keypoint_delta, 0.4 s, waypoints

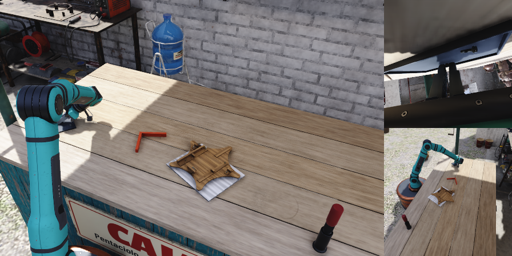R -659 954 1289, -81 57 -16, 19 0 -98, 6. Base. Camera 1732, 1 61 79, 100 -2 0

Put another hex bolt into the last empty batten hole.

R511493492502501495499501507 B500500500
